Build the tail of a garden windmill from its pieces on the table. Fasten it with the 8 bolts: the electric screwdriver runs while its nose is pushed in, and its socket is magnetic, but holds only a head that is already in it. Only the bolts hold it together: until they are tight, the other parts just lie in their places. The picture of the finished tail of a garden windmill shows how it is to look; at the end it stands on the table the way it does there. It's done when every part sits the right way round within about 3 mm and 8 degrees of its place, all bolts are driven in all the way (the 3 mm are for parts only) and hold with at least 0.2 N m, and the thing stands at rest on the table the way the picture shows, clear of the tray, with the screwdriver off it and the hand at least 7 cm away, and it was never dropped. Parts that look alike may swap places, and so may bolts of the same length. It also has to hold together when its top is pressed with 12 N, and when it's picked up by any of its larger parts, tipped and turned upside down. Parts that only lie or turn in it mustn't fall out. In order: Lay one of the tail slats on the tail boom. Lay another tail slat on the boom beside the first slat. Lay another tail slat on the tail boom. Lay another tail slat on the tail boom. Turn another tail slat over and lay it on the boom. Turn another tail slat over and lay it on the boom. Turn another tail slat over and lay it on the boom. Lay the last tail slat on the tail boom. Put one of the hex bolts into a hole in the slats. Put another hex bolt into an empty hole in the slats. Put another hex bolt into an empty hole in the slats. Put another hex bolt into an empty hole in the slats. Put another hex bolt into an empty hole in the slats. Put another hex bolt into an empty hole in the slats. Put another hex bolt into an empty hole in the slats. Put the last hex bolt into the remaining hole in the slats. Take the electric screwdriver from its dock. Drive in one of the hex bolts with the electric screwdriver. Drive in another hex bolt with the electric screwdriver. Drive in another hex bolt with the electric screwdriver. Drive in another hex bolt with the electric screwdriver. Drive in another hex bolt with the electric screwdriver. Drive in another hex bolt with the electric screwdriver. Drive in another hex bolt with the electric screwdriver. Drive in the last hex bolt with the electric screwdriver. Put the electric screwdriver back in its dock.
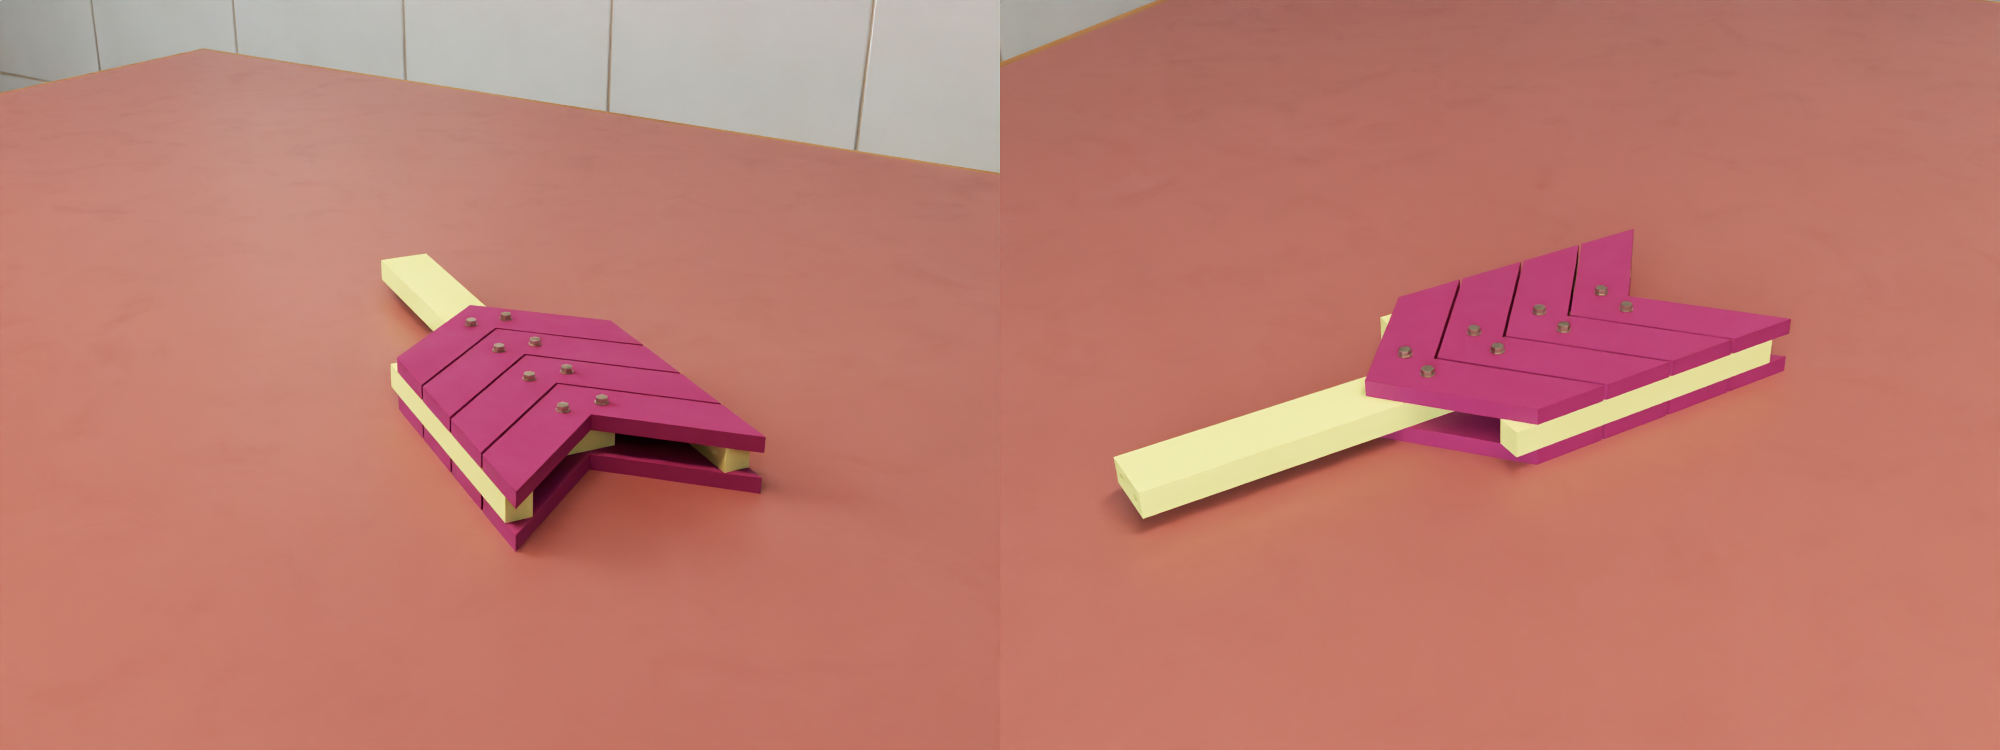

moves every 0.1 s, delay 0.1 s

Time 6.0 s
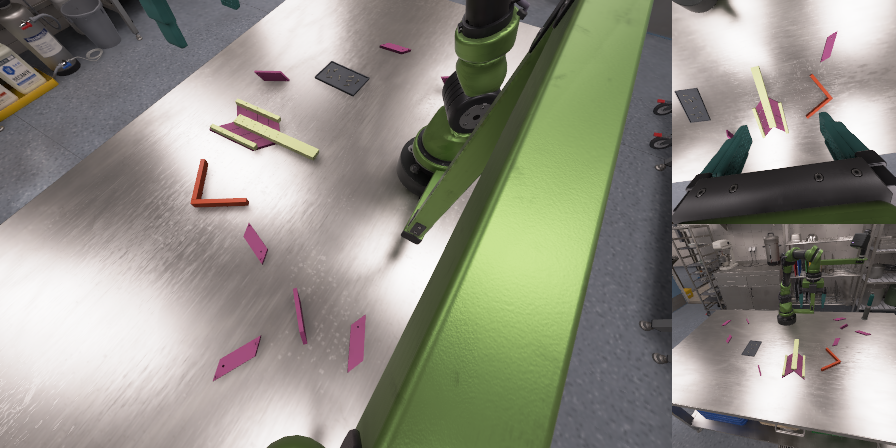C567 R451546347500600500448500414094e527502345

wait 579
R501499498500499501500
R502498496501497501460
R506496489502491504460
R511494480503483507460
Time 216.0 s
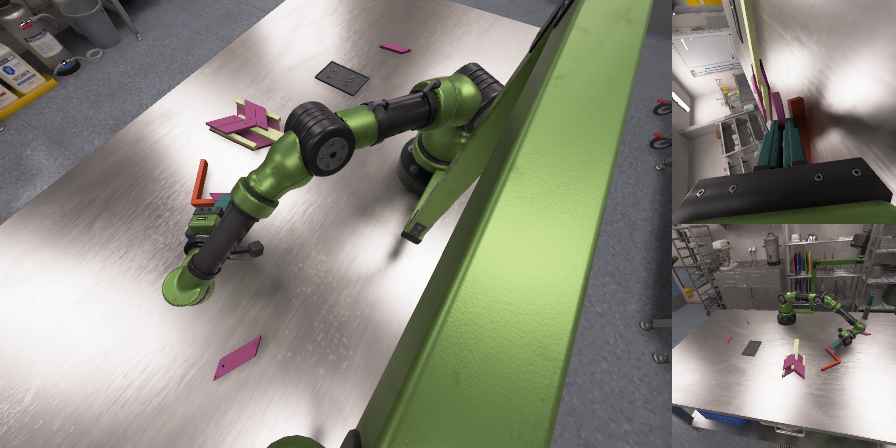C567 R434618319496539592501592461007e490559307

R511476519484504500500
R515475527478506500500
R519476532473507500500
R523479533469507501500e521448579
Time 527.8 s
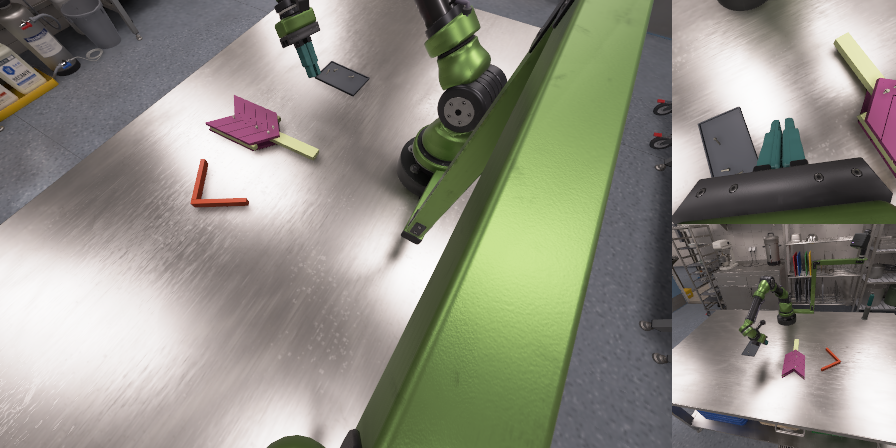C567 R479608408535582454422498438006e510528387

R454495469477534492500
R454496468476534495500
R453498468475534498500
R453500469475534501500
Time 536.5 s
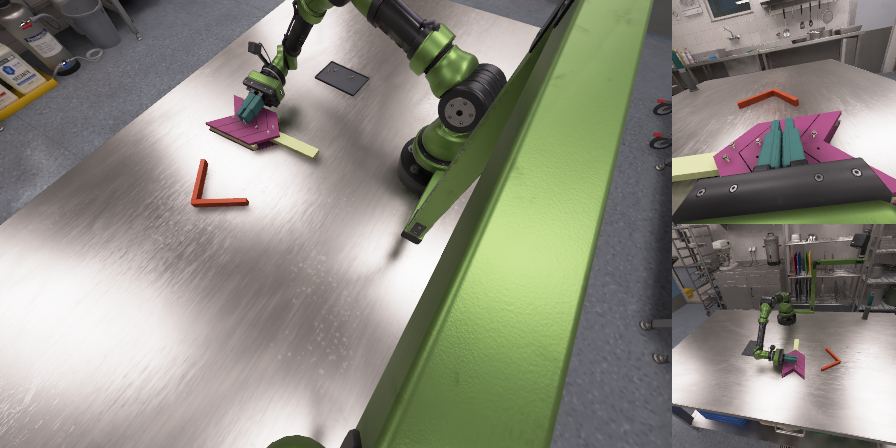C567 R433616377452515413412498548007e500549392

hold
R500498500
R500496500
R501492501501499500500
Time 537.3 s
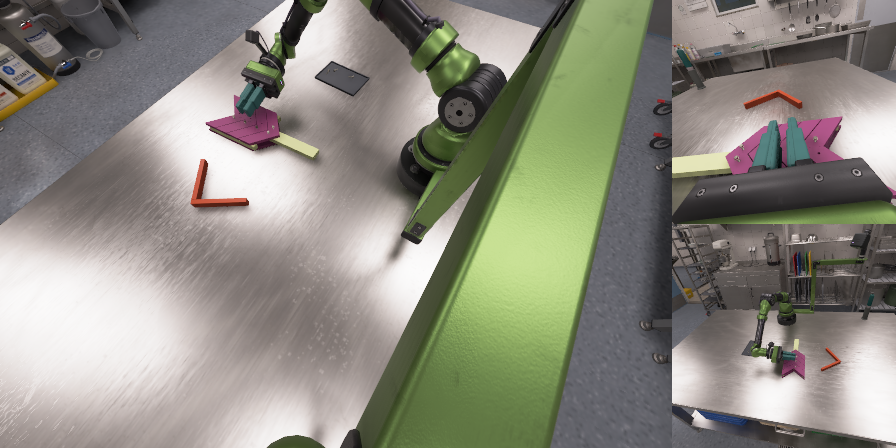C567 R436610380458520412410498543013e501546391

R533489527517480495500
R540493532520476495500
R545496535522473496500
R548499537523472498500
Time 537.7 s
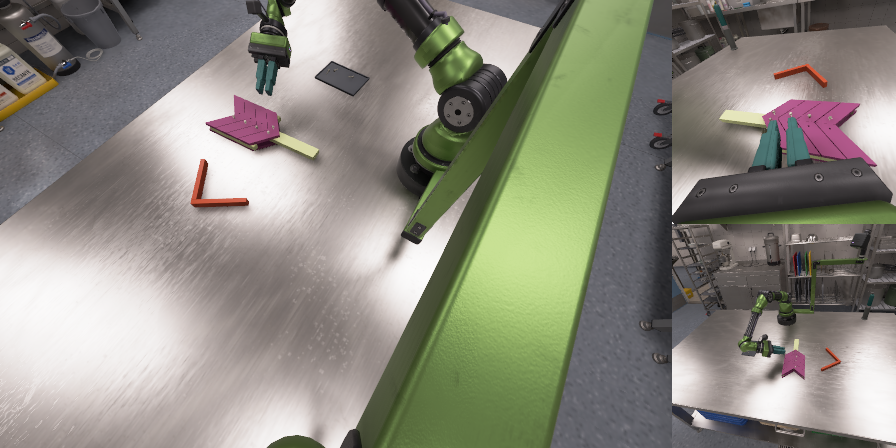C567 R451606392487546412401497513013e505542394

R549501537523471501500
R548503535523472503500
R545505533522473505500
R545506532521472507500
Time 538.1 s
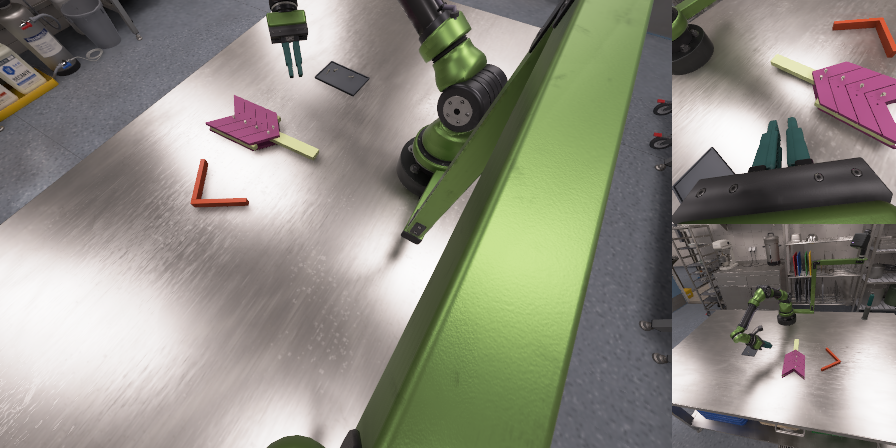C567 R471607407517573434404498472013e510536394

R546507532521472510500
R546508531521472512500
R545509530520472514500
R542512527517472515500
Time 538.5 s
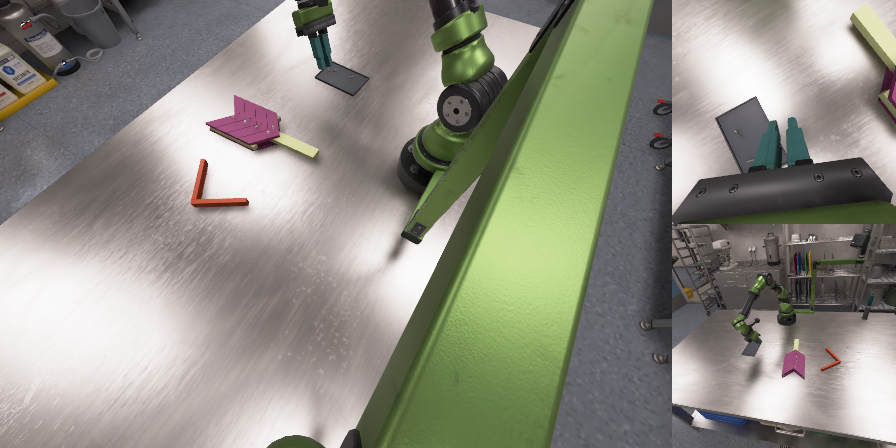C567 R491610421524592468424498436013e518521387

R539514524515474516500
R534516521513477516500
R529519518511480514500
R521519512507485510500
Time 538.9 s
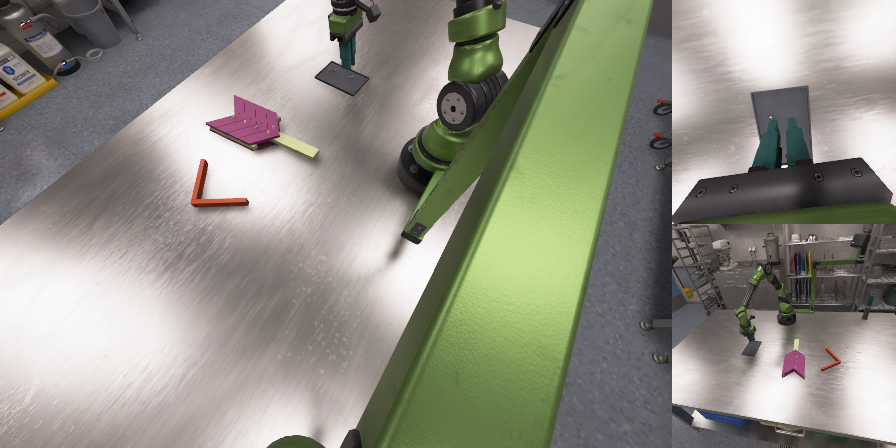C567 R507616431508599494452499412013e532511383

R512517506504491506500
R505513503502496503500
R501508501
R500504500
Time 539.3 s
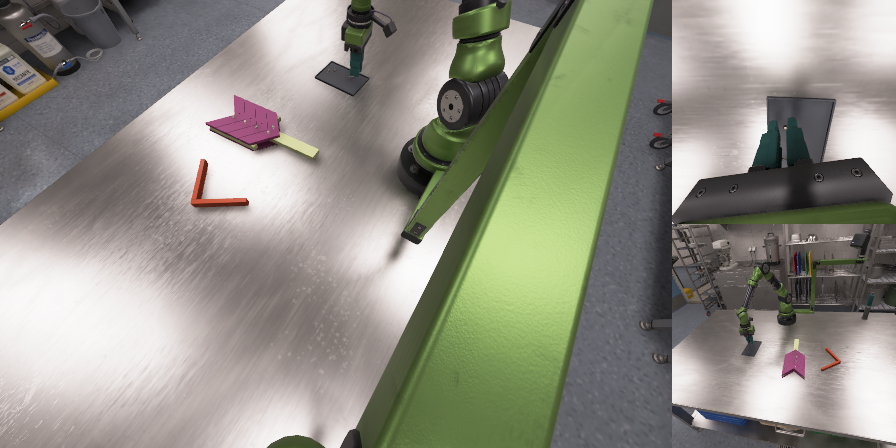C567 R511623434500600500463500407013e538510385

hold
hold
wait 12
R500502500
R500504500
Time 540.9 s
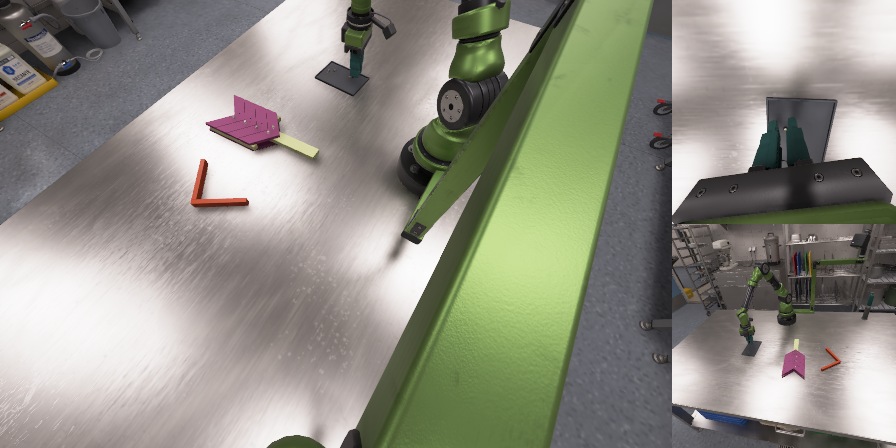C567 R511624433500600500463500407013e537511385

R500506500500499500500
R500508500
R500508499500499500500
R500506499500499500495
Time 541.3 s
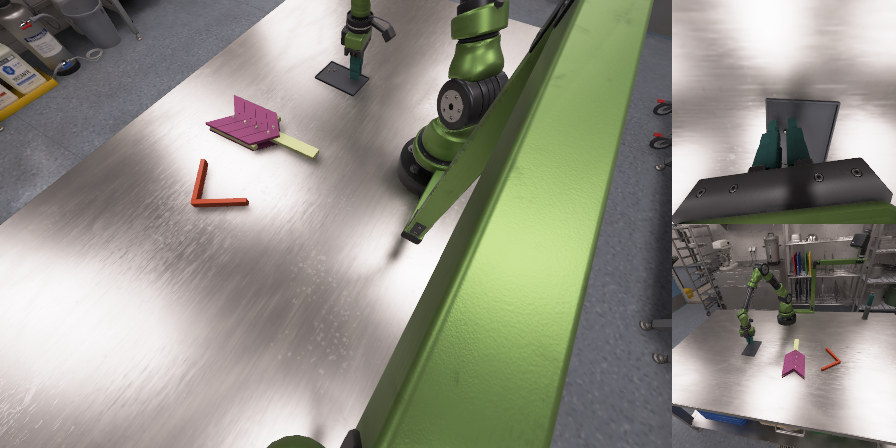C567 R511626434500600500464500407013e537512387

R500503500
R500501500500500500495
hold
R500501500500500500497
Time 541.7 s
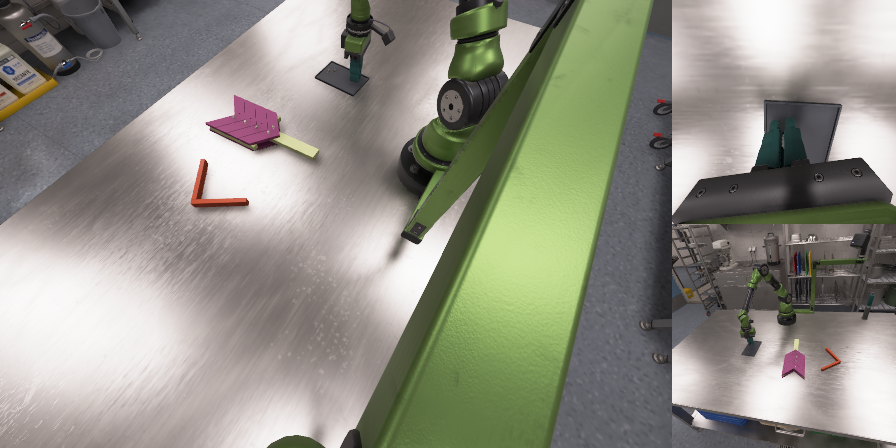C567 R511627433500600500465500406007e536512387

hold
hold
hold
hold
R500501501
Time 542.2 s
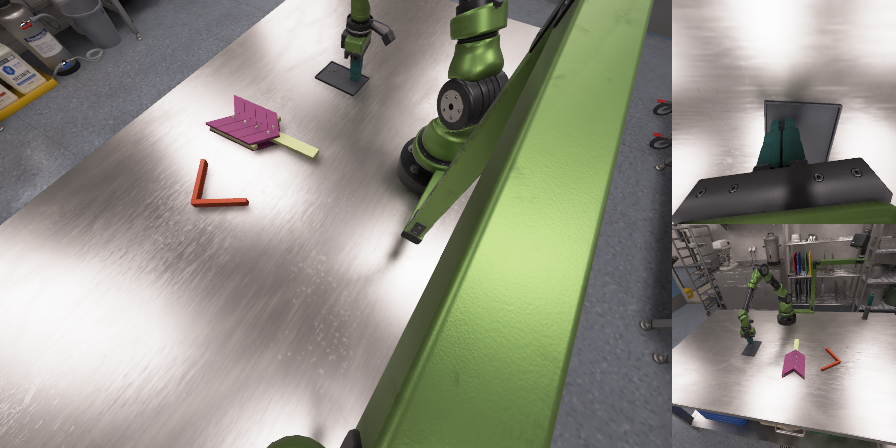C567 R511627433500600500465500406006e536512387

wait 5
R500501500
hold
hold
hold
hold
R500499500
R500497500
R498489499499502499500
R494481497498505497500
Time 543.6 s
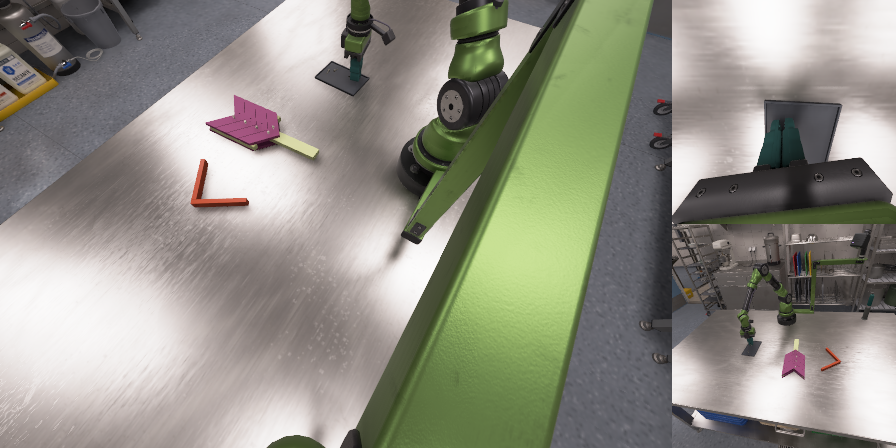C567 R511627433500600500465500406006e536512387

R485476493497511492500
R476475488494518486500
R466477481489525481500
R458479475486532478500
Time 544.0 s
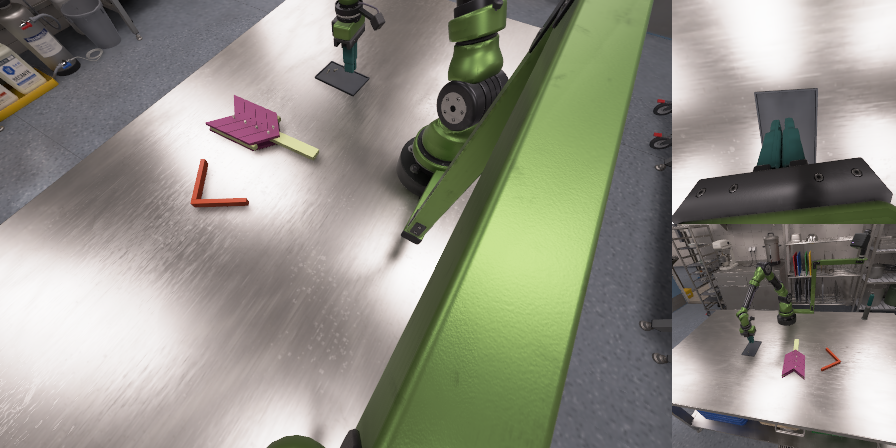C567 R505617430511599494450501413006e531511383

R453483471483534478500
R452486469480534481500
R451490467478534484500
R450492465476534487500
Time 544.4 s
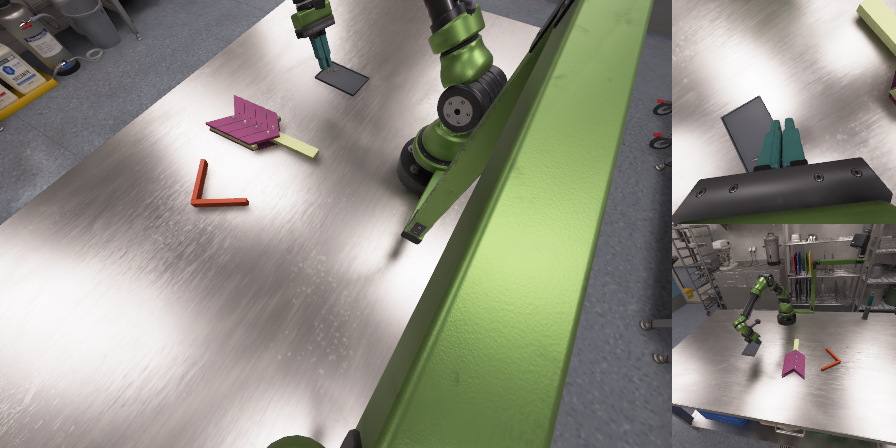C567 R486609419530587461416505446006e514525388

R449494463474533490500
R448494462473533493500
R448496463473533497500
R448498464473533500500
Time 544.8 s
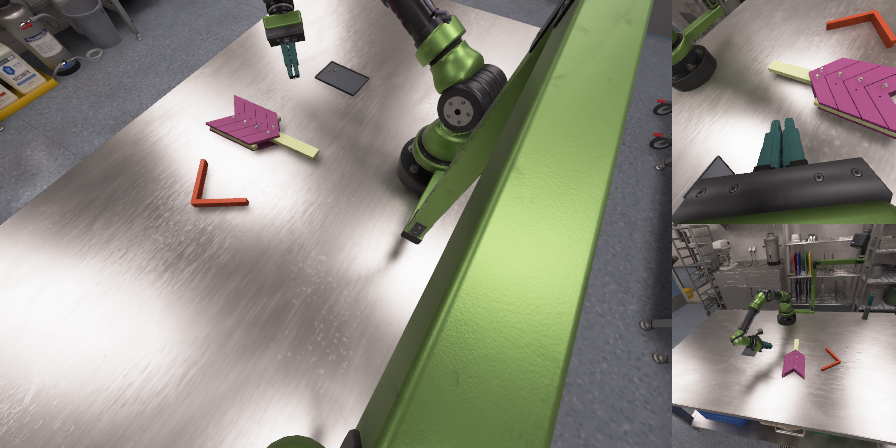C567 R465606403514562423401508489006e506542395

R450502465474533503500
R452505466476532505500e486502486
R461509473480527505500
R472513482486520505500
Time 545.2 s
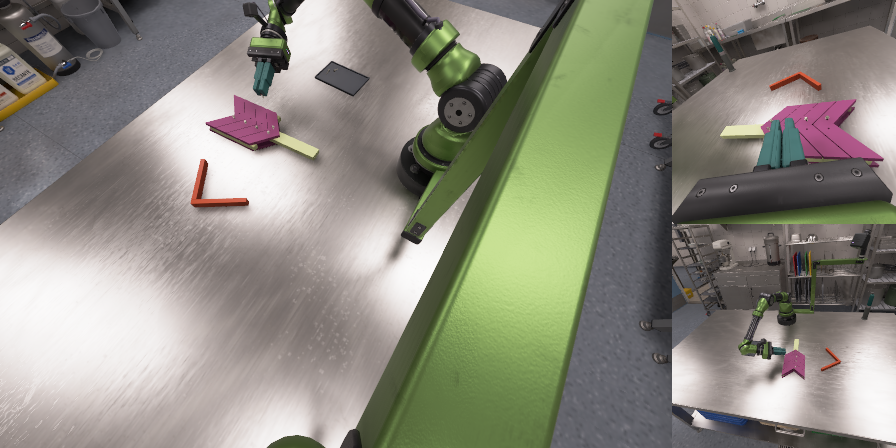C567 R444606387473528408405510531006e501546392

R485515491492512503500
R493514496497506501500
R498511499
R500506500
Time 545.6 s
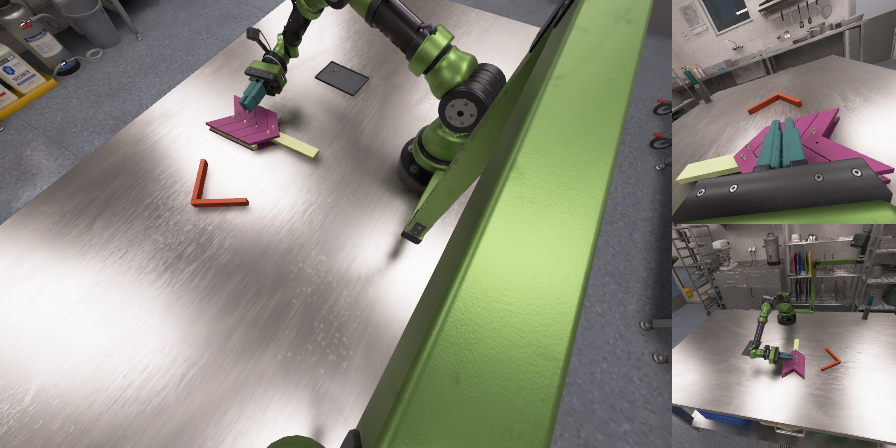C567 R436612382455514412413512547006e498550390

R500503501
hold
hold
hold
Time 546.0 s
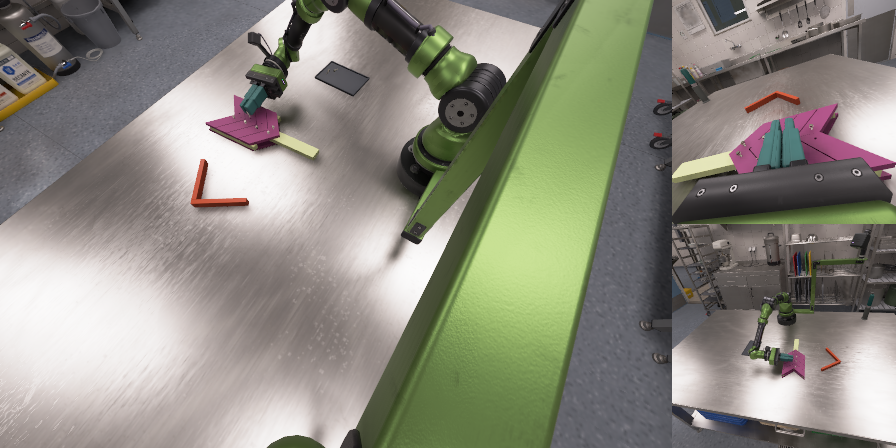C567 R436613382454514412413512548006e498551390

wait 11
R500501500498500501500
R500502500497499501500
R500503500
R500502500
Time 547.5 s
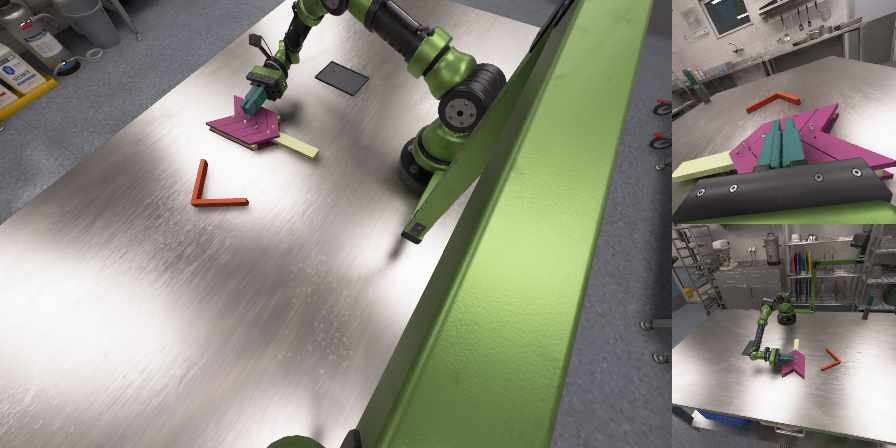C567 R436614382455511412412512546006e498552391

R500502500
R500502500
hold
hold
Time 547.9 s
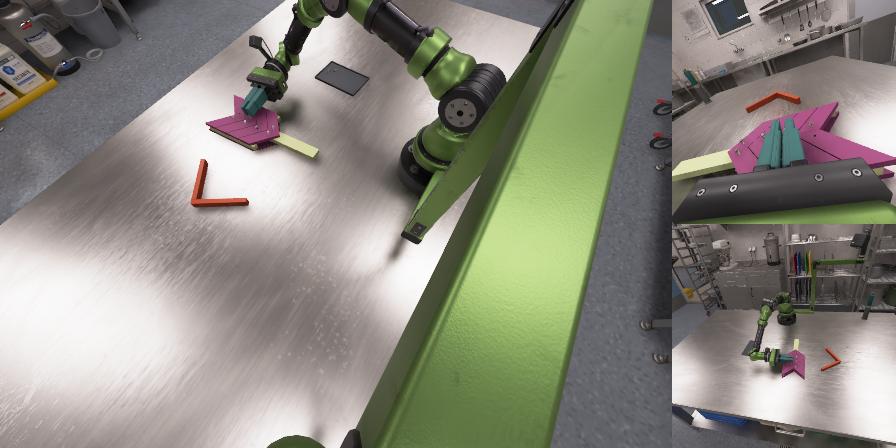C567 R436615382455511412412512546006e498553392

hold
hold
Re505498505
hold
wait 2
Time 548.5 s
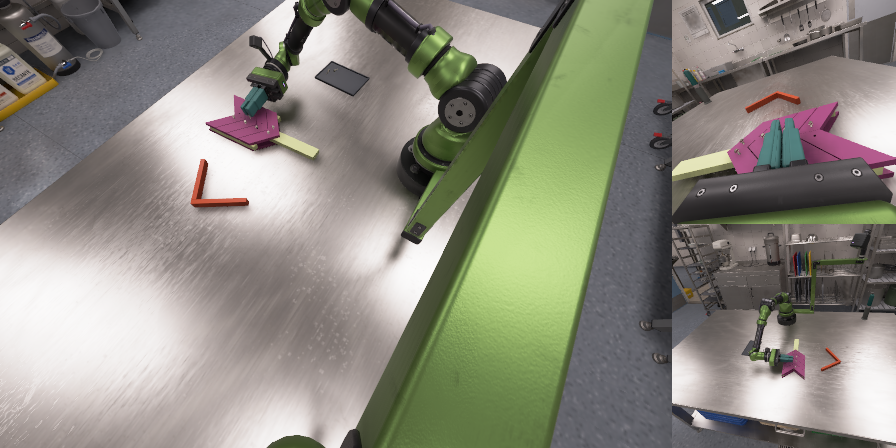C567 R436615382455511412412512547006e499553393

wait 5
R500502500
R500503500500500500507
R500503500
hold
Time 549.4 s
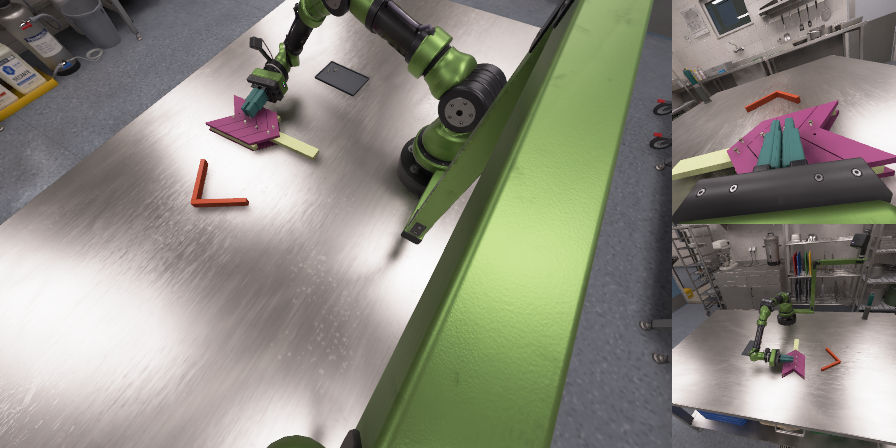C567 R436616382455511412412512546006e499553393

hold
hold
R500498500
R500496500
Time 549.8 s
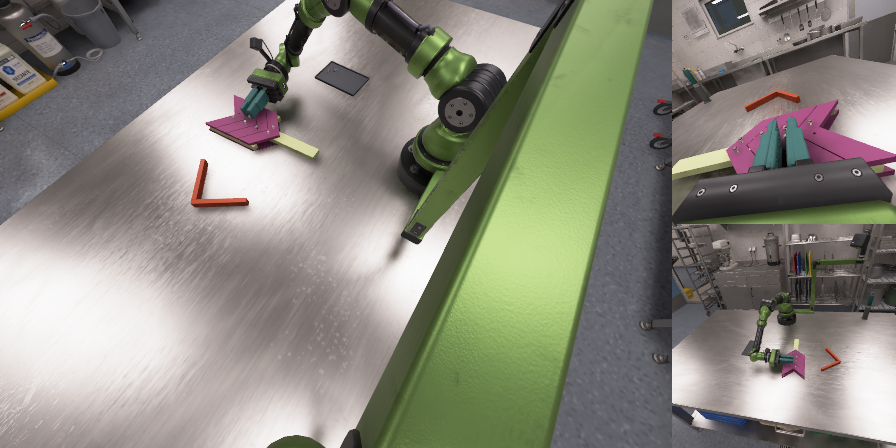C567 R436616382455511412412512546013e499554393

R501492501500500499500
R502488503502501499495
R507484511506501497500
R514483520511501494495
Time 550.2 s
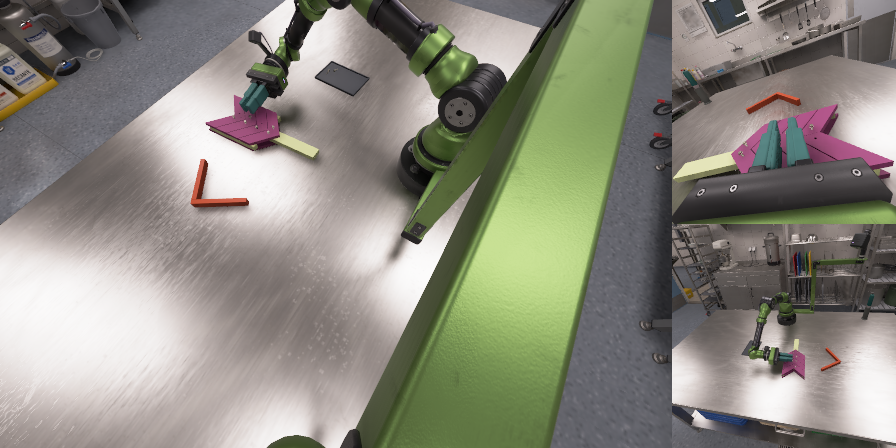C567 R436612383454514412413513548013e500550392

R521486529515502491500
R526491534519502490497
R531495539522502488500
R535498542523502486500
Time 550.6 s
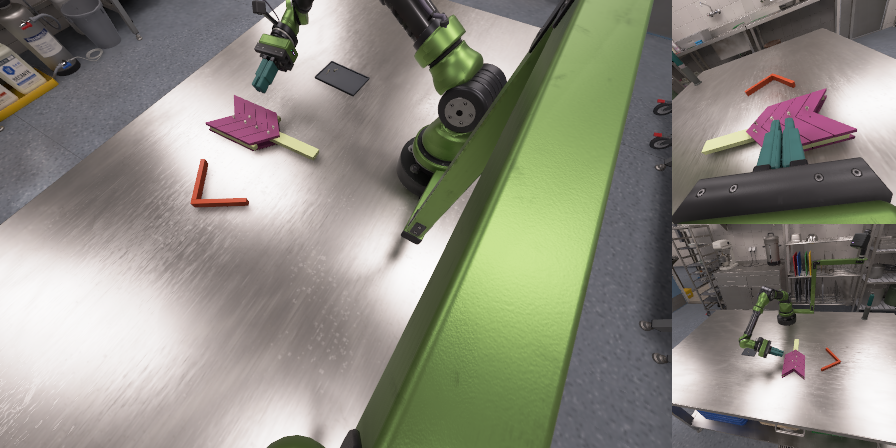C567 R446607396455541420416511553006e504538390

R537501543524502486500
R538503543524502486500
R538505540523503485500
R538507538522503486500e500488486
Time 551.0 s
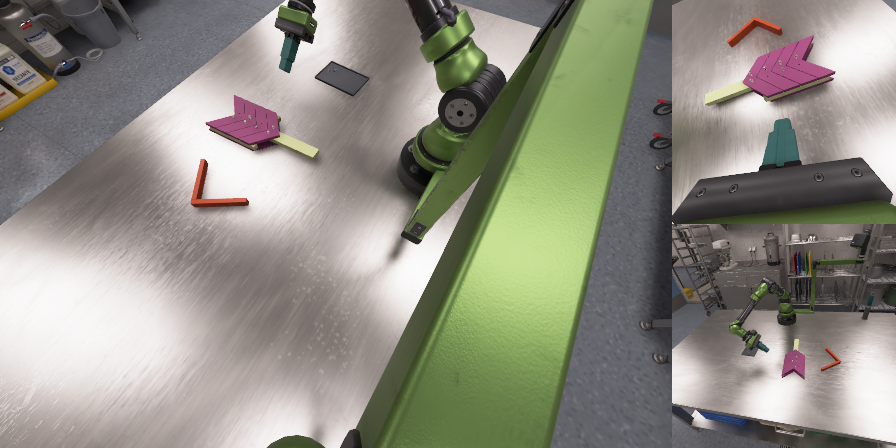C567 R462607414465573442420509560000e509528386

R540509537522502486500
R543511538523502485500
R542512536523503485500
R540515533521503485500
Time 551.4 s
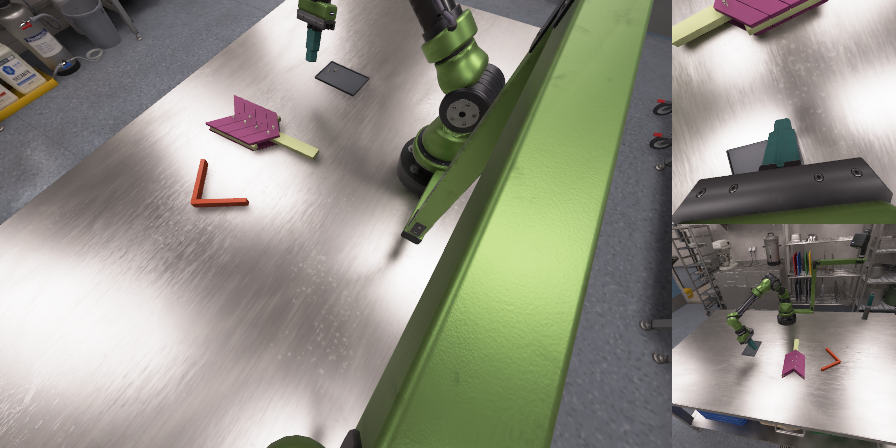C567 R479611431481594471424504565000e509524380

R535518528518502487500
R530521524516501489500
R521520516511501492500
R511517508506501495500
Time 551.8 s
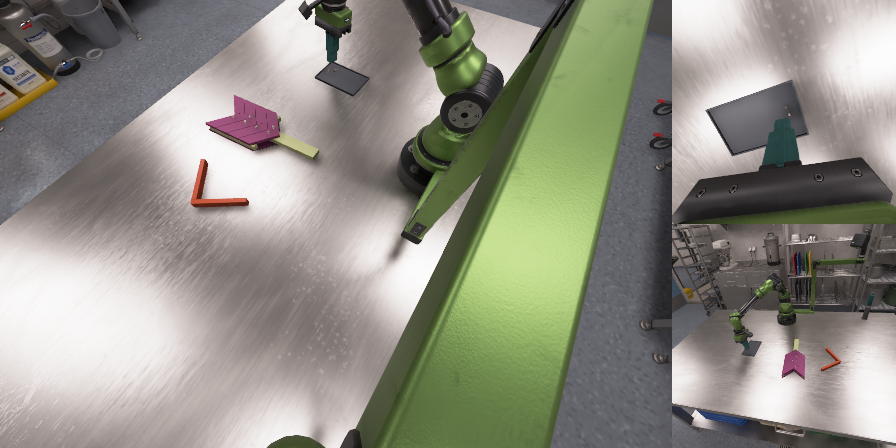C567 R493619442497600497426500568000e506524376

R504512503
R501507501
hold
hold
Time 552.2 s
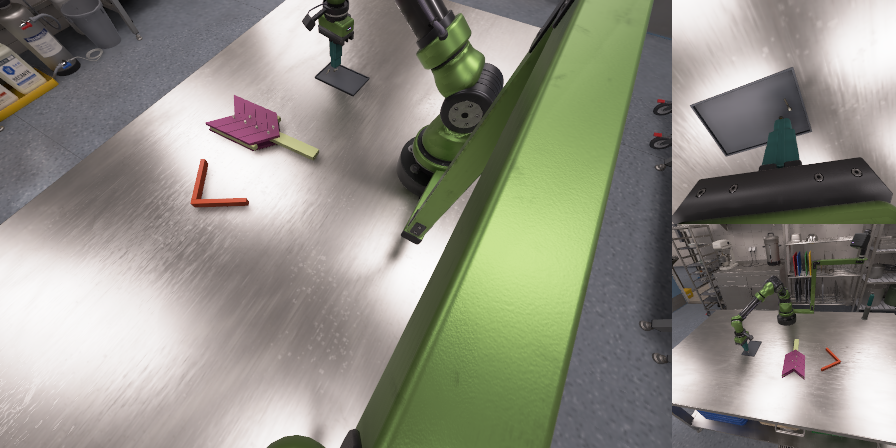C567 R495624443500600500427500568000e504527377

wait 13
R500501500
R500502500
R500504500
R500505500
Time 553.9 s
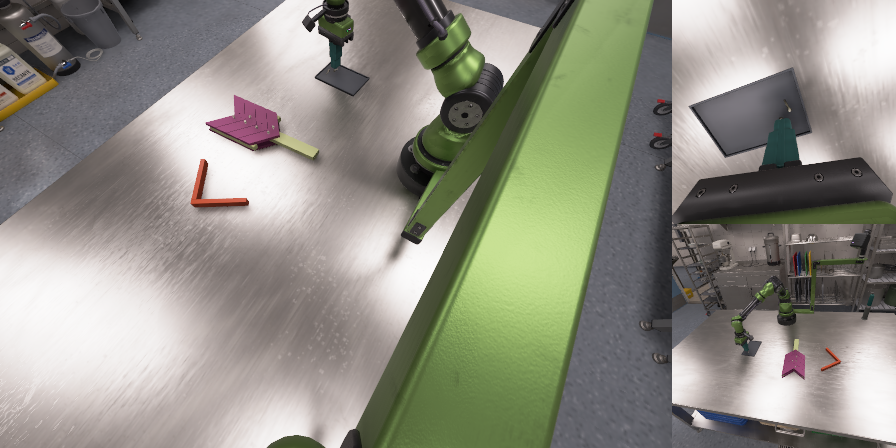C567 R495624443500600500427500568000e503527377

R500505500
R500504500
R501502499
R502502497
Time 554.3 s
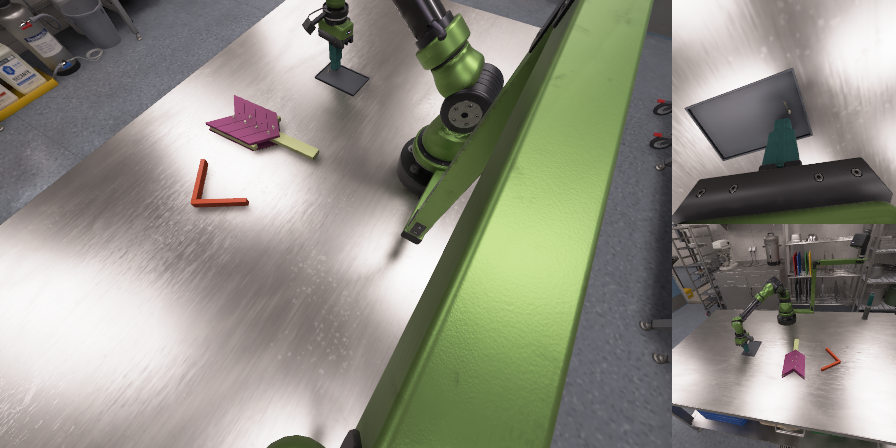C567 R495626443500600500427500568000e503528377

R504502495
R506502493
R507502493
R505502494
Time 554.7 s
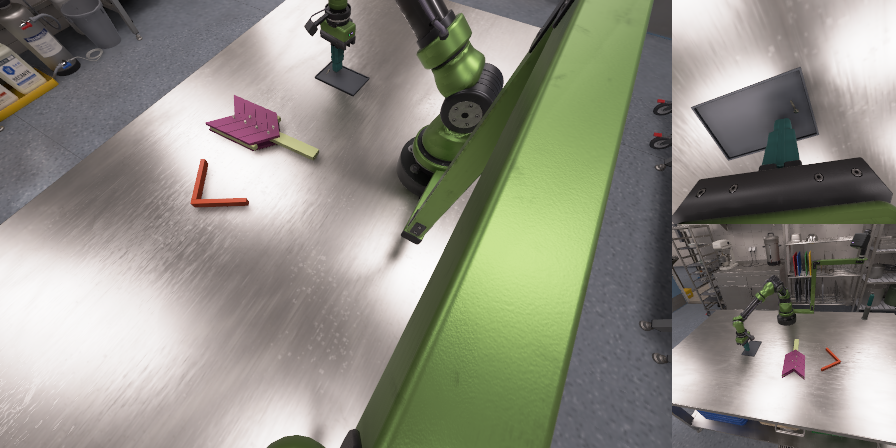C567 R497626442500600500427500568000e504526376

R503502496
hold
hold
hold
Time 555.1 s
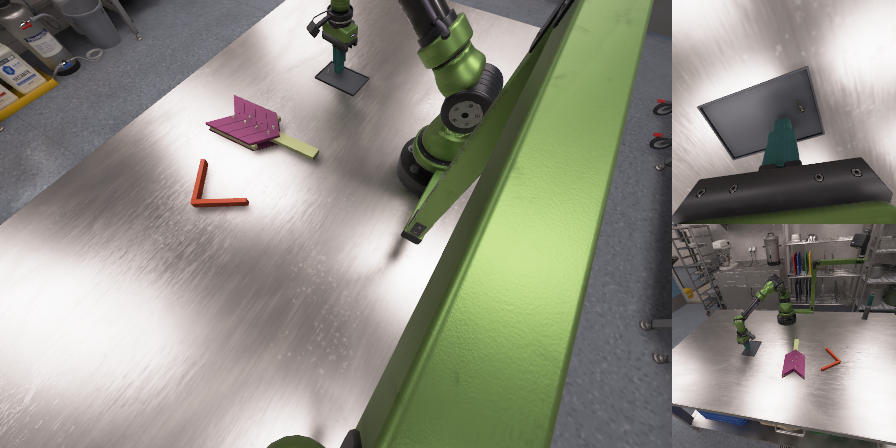C567 R498626440500600500427500568000e504525376

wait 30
R500500499
R498498498
R496496496500500500526
R493495495e496499492
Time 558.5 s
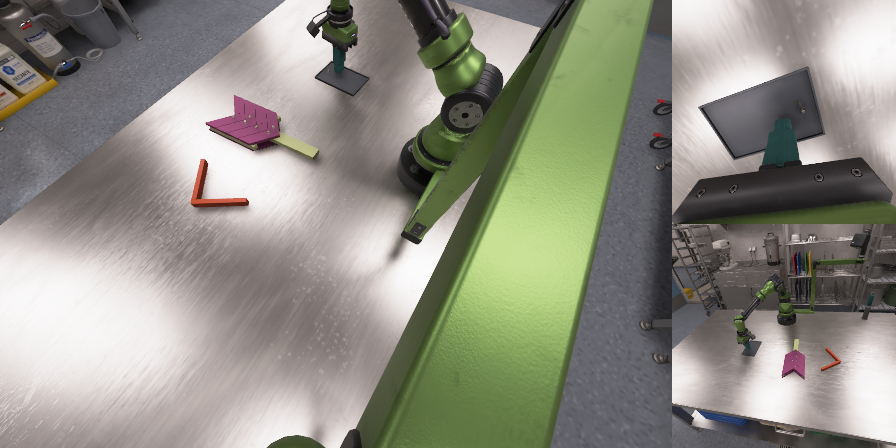C567 R498625440500600500427500568000e504525375

R492495495
R494497496
R497499498
hold
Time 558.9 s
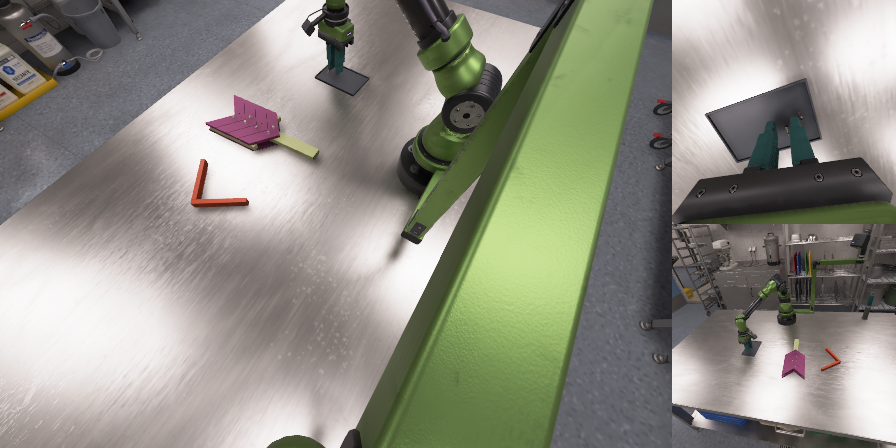C567 R495624438500600500427500568026e503525373

R499500499
hold
hold
hold
